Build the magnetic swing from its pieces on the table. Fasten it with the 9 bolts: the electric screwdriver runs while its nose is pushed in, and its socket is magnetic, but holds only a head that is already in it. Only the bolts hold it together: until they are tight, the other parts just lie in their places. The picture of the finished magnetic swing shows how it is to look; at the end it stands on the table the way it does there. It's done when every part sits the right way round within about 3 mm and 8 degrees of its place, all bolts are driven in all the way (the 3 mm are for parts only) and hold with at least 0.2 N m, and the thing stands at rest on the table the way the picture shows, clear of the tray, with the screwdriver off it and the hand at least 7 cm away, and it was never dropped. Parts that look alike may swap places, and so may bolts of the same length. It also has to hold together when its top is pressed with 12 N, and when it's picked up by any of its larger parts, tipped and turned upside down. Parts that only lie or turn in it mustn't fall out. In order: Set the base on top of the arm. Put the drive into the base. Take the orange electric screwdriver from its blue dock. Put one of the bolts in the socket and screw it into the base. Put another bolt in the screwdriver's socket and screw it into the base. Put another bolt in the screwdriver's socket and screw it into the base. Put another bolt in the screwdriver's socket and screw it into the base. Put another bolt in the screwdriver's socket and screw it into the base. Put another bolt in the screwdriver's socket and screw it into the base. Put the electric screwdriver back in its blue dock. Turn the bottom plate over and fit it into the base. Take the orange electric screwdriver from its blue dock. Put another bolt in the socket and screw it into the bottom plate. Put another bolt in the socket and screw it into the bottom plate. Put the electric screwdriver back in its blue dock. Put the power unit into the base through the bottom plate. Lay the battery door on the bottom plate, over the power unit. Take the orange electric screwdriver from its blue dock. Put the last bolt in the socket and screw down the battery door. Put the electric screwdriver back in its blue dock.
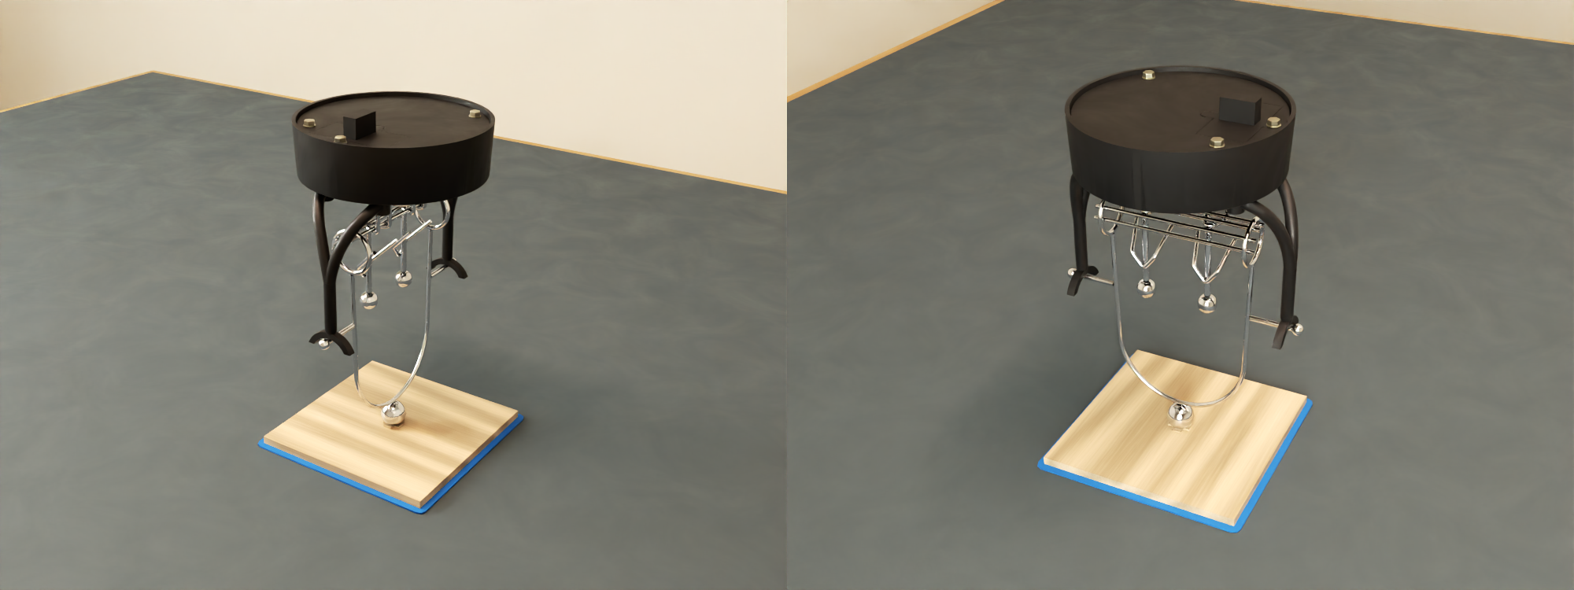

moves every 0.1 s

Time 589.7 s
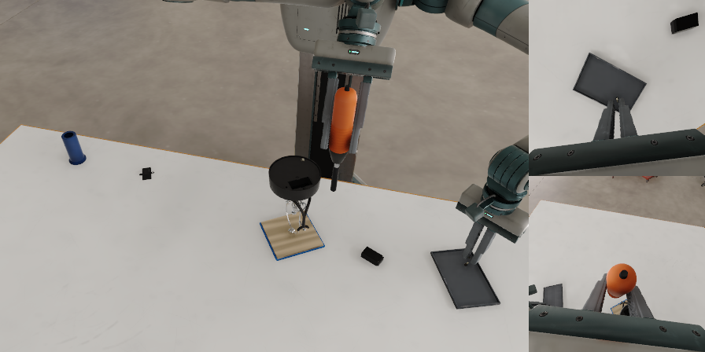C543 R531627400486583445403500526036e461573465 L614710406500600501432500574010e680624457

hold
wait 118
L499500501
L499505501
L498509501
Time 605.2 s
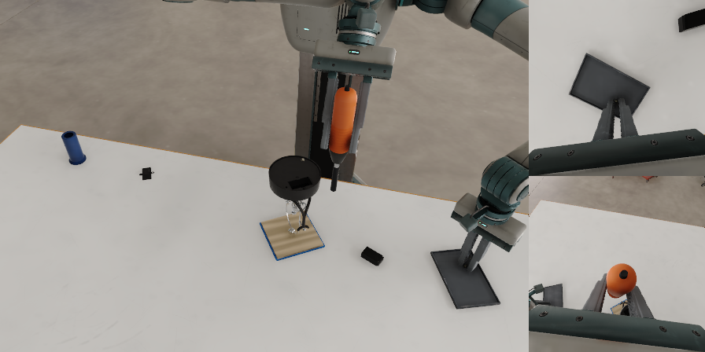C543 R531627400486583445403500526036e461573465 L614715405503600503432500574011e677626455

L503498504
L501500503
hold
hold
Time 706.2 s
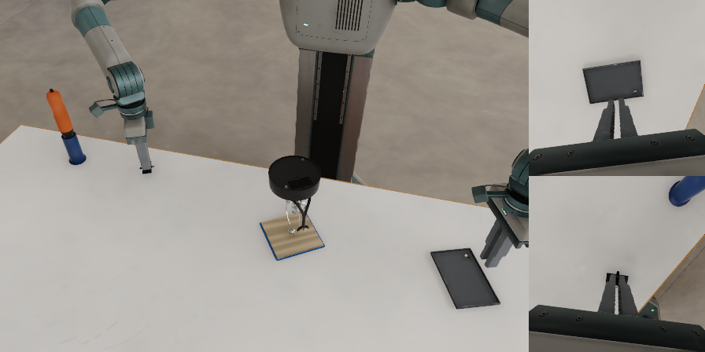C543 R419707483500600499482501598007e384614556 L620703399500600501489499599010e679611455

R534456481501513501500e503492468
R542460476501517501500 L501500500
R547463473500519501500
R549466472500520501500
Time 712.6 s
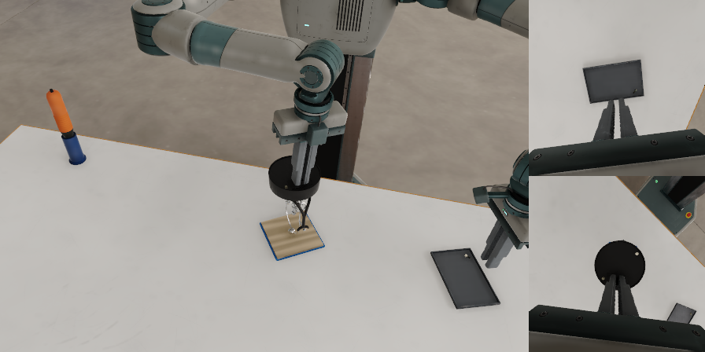C543 R518665422493600501594506533007e450598464 L621704398499600501489499599010e679612455

R499500502
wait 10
R499500501
R500501500
hold
R501501499
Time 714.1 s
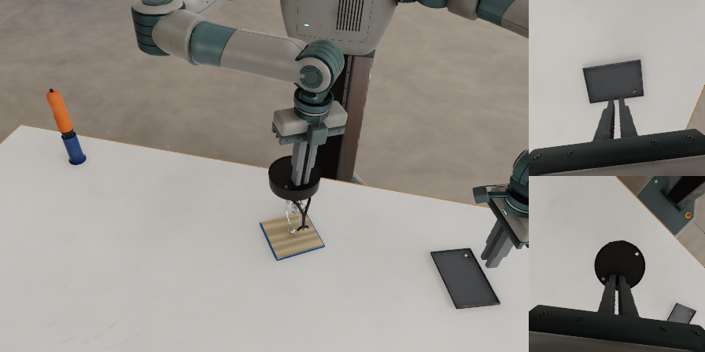C543 R518665422493600502594506533007e450598464 L620703398499600501489499599010e679612455

R502501499
hold
R501500500
R501500500
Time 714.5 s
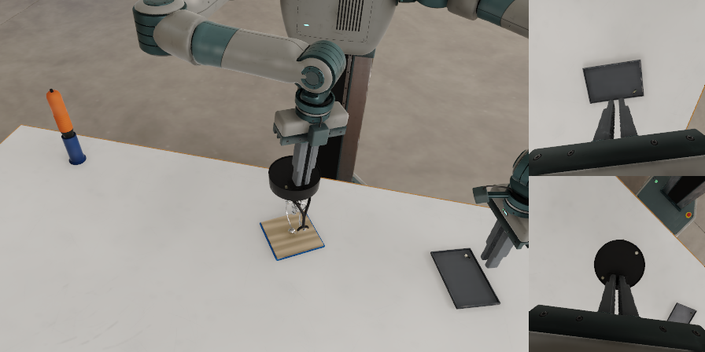C543 R519665421492600502594507533007e451598464 L620704398499600501489499599010e679612455

hold
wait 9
R501501500499500498500
R500501500498500496500
R500501500498499495500
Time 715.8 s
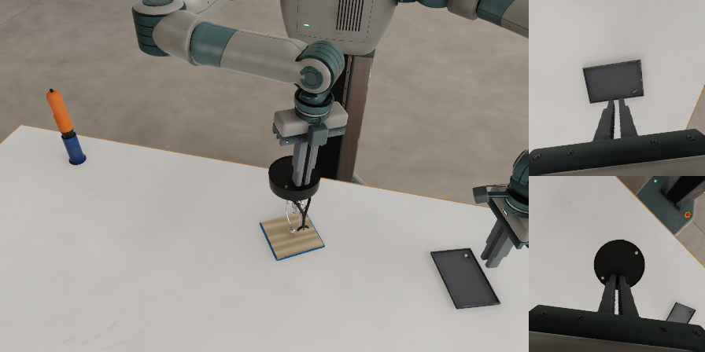C543 R519665421494600501594505533007e450599464 L620703398499600501489499599010e679612455

R500501500
R500501501499501497500
hold
R500501500499500498500
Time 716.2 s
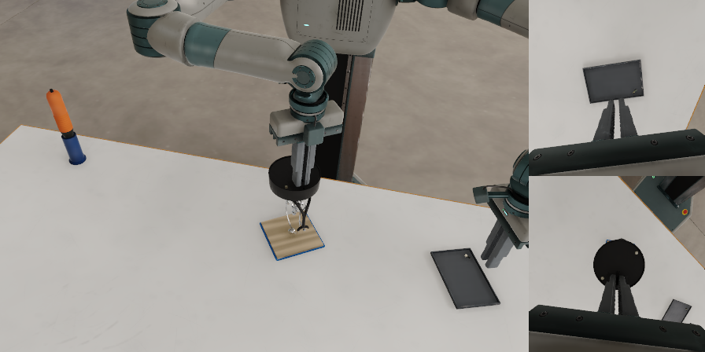C543 R519665421498600500595502532007e447600465 L621704398499600501489499599010e679612455

R500501500499498498500
R500501501499500498500
hold
R499501501500500499500
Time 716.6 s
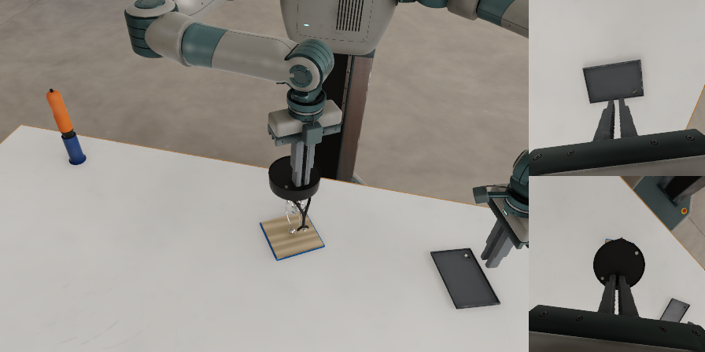C543 R519665421499600499594501533007e446600466 L620704398499600501489499599010e679612455

hold
hold
hold
R499501501500500500500
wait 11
R499500502500500500514
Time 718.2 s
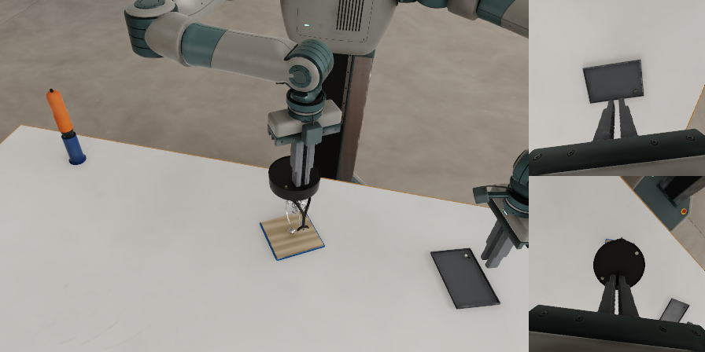C543 R519665421500600500594500533007e446600466 L620704398499600501489499599010e679612455

R499500502500500500511
hold
R499498501
R499496501
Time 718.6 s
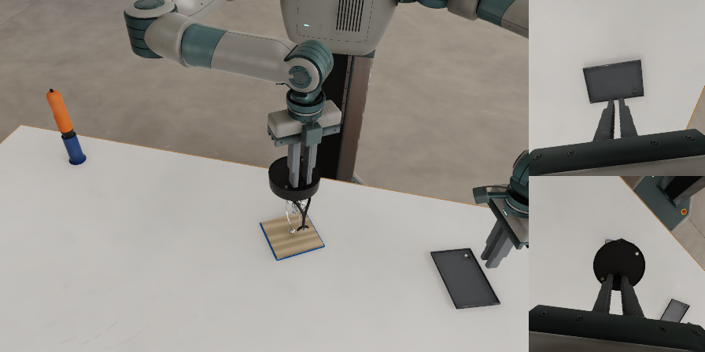C543 R518666422500600500594501533018e446600466 L620704398499600501489499599010e679612455

R499490501
R500483500
R500474500
R500470501
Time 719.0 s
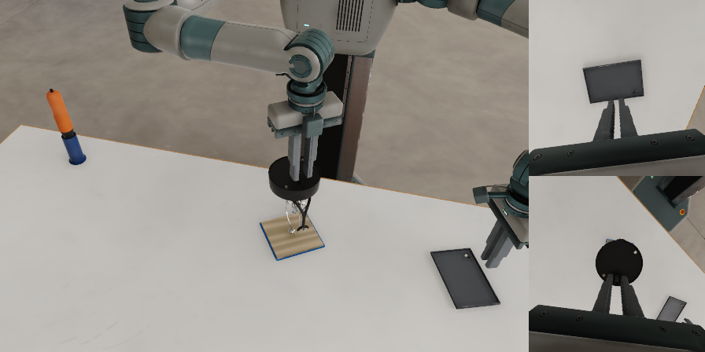C543 R519659421500600500594500533018e446597466 L620704398499600501489499599010e679612455

R499473502
R499479502
R499487502
R499491501
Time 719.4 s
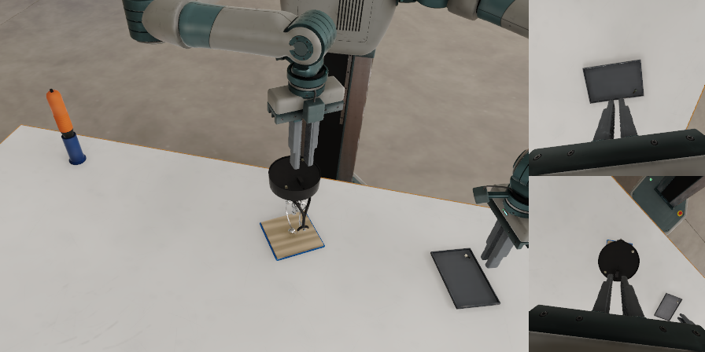C543 R518653421500600500594500533018e446593466 L620704398499600501489499599010e679612455

hold
R499497501
hold
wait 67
R496499503500499500505
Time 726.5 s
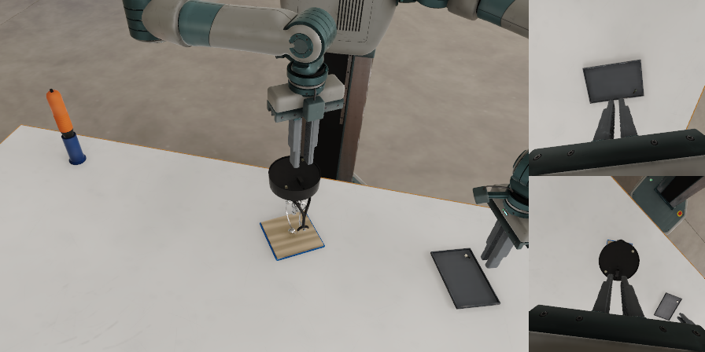C543 R518652421500600500594501533018e446592466 L620704398499600501489499599010e679612455

R489499507500497501500e492497504
R476499514500494503500
R463499521499491504500
R452499527500488505505
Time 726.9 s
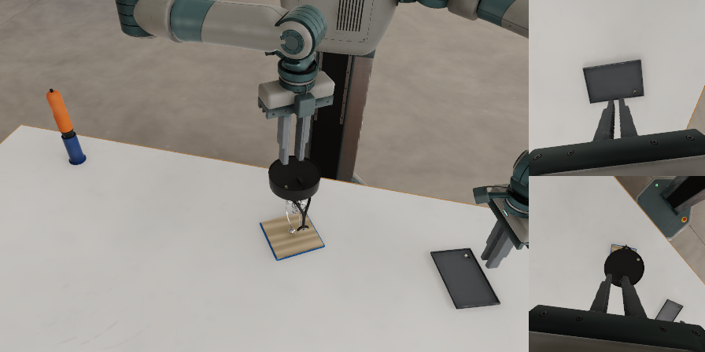C543 R511652425497600499592503539023e441591469 L621704398499600501489499599010e679612455

R445499530500486506500
R441499532501485507504
R441499533501485508500
R441499533502485508504
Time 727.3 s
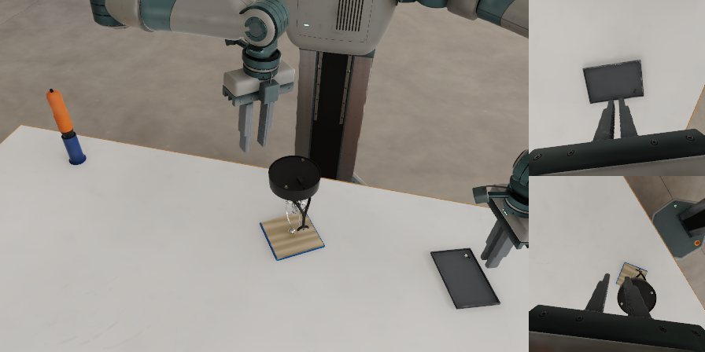C543 R491652436489599498583510555032e425590479 L620704398499600501489499599010e679612455

R440499534502485508500e461489535
R438499533503485508504e462483540
R437498532503485508500
R438498532503485507504
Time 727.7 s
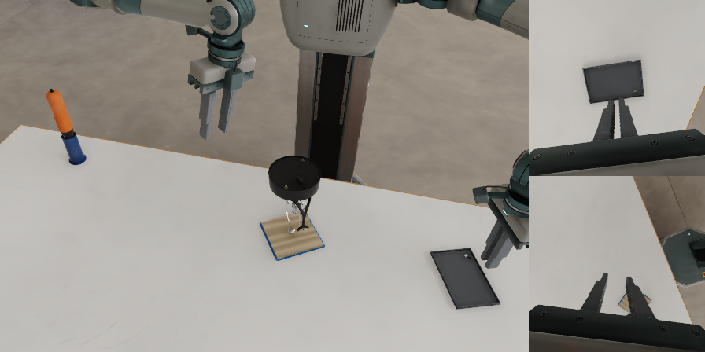C543 R470652447480598497570516570040e411586493 L621704398500600501489499599010e679612455

R441497531504485507500e466498542
R441498532504486508505
R441498533504486508500
R440500534504486508504
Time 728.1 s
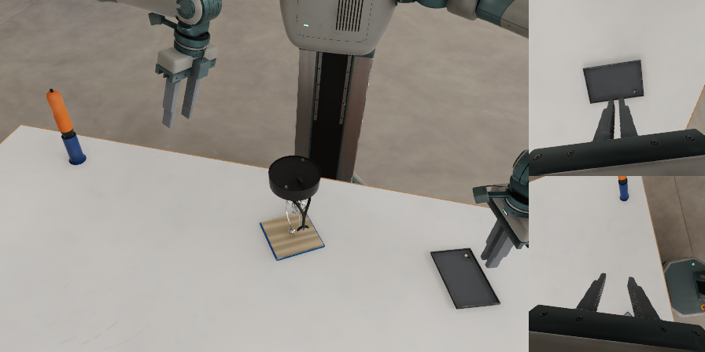C543 R449651458472596496554519582049e399586509 L620703398499600501489499599010e679612455

R440499535504486508500
R440500534505486508504e475506553
R439500534505486508500
R439500533506486508504
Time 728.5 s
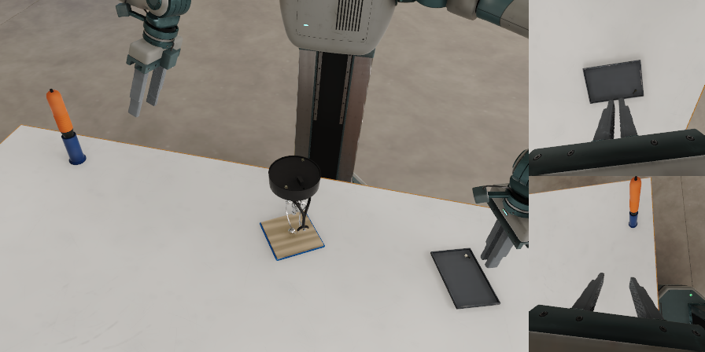C543 R427651470464593496537518591057e389588530 L620703398499600501489499599010e679612455

R440500533506486508500
R441500533506486508504
R441500533506486509500
R441499532506487509505
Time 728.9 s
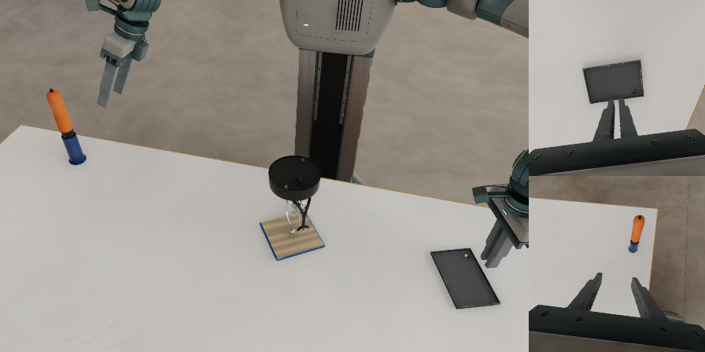C543 R405652481457590495519514597065e384593551 L620703398499600501489499599010e679612455

R440497532507487509500 L500499501
R441497532507487508504
R441499533507487508500
R446509531506488508500
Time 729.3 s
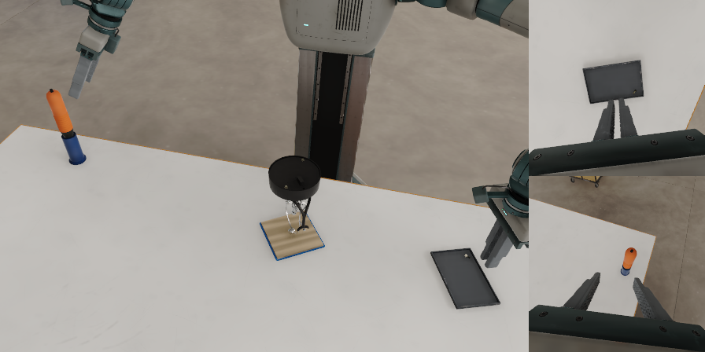C543 R384651493449586495502507600074e383599572 L620703398500600501489499599010e679612455

R455524527506490507500
R469535519504493506500
R483540511503496504500
R494534506501498502505
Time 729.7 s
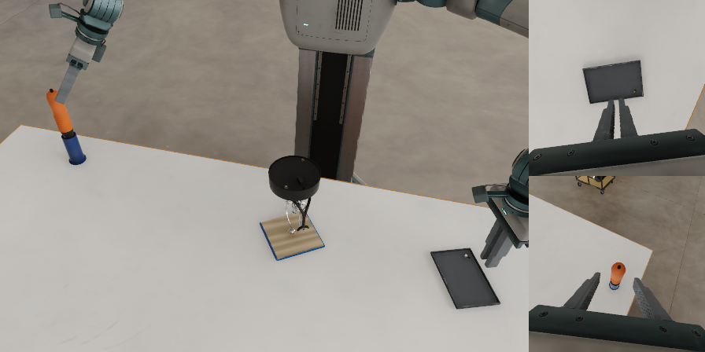C543 R371662500444582495492501600074e385603584 L620703399500600501489499599010e679612455

R499525503
R501515501500500500497
R501509501
R501506501
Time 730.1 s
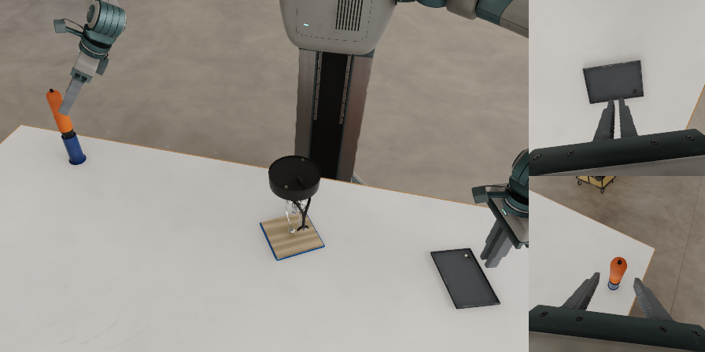C543 R371669501443582495491500600076e385603584 L620703398500600501489499599010e679612455

hold
R500501500
hold
hold
hold
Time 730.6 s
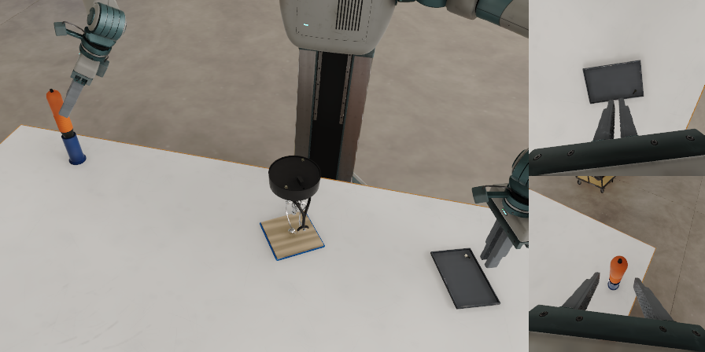C543 R370670501443582495491500600076e385604584 L620703398500600501489499599010e679612455

hold
R500499501
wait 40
R501499501499500500496
R498503500
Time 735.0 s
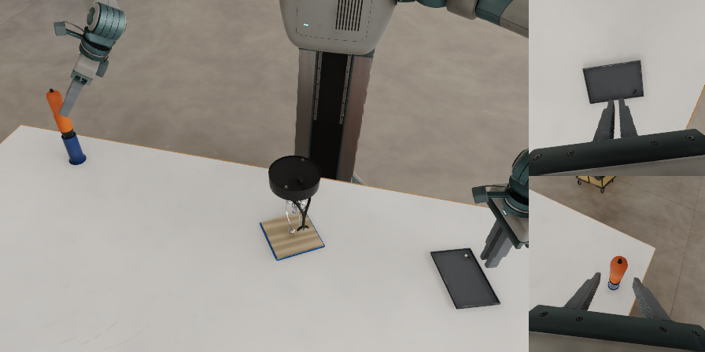C543 R370670501443582495491500600072e385604584 L620703398500600501489499599010e679612455

R493510500500500500492
R487519499
R483526499
R482528499
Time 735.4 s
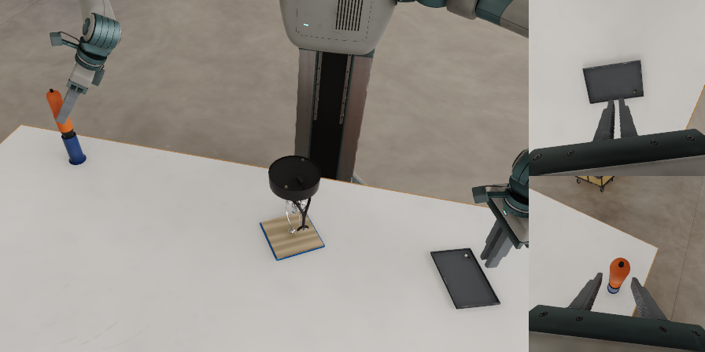C543 R365678500443582495491500600064e385604583 L620703398500600501489499599010e679612455

R483526499
R487520499499499500500
R490514500499499500503
R493509501
